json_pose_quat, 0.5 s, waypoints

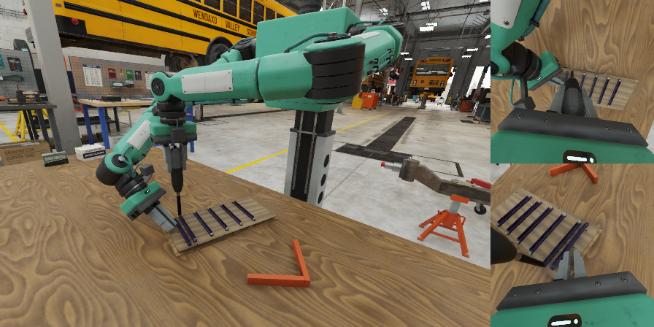R 615 -67 791, -33 63 -70, 89 46 0, 7. L 562 -100 939, 0 1 -100, -96 29 0, 30. Base. Camera 887 406 1155, -74 -59 -33, -64 77 4
{"right": {"position": [0.615, -0.067, 0.791], "rotation": [0.329, -0.478, -0.790, -0.200], "gripper": 0.007}, "left": {"position": [0.562, -0.100, 0.939], "rotation": [0.002, -0.598, 0.802, 0.003], "gripper": 0.030}, "base": [0.000, 0.000, 0.000]}

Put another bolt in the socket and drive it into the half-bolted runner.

{"right": {"gripper": 0.009}, "left": {"position": [0.563, -0.100, 0.937], "gripper": 0.020}}
